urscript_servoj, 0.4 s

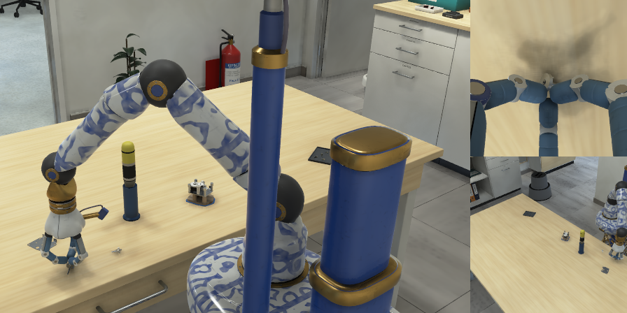R joints -42 40 1 98 -1 42 -94, 418 330 24, 0 0 -100, -73 68 0, 5, tips 0 -10 132, 9 5 132, -9 5 132. Torso joints 456. Base. Camera -746 758 884, 71 -56 -43, -61 -79 3
servoj([-0.7342, 0.6934, 0.0149, 1.7161, -0.0125, 0.7294, -1.6388])
rq_move(247)
set_thumb([0.000, -0.010, 0.132])
set_index([0.009, 0.005, 0.132])
set_middle([-0.009, 0.005, 0.132])
set_torso([0.456])
set_base([0.000, 0.000, 0.0000])

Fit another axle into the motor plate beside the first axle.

servoj([-0.7196, 0.7115, 0.0169, 1.7157, -0.0155, 0.7099, -1.6493])
rq_move(246)
set_thumb([0.000, -0.011, 0.133])
